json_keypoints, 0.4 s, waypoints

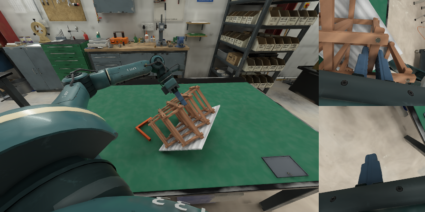R 399 -290 273, 0 0 -100, 94 34 0, 0. L 488 263 262, 11 -70 -71, -69 -57 45, 14. Base. Head 42 38. Camera 94 58 578, 59 53 -62, 67 -74 0
{"right": {"points": [399.6, -290.0, 392.6, 389.7, -293.0, 272.6, 408.5, -286.2, 272.6]}, "left": {"points": [473.9, 347.0, 346.5, 475.7, 253.5, 269.3, 499.5, 272.9, 254.0]}, "base": [0.0, 0.0, 0.000], "head": [0.732, 0.663]}

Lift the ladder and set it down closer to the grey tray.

{"right": {"points": [398.8, -290.0, 392.7, 389.0, -292.9, 272.7, 407.8, -286.0, 272.7]}, "left": {"points": [466.8, 346.8, 350.0, 472.6, 256.5, 270.5, 487.0, 267.3, 261.8]}, "head": [0.730, 0.663]}
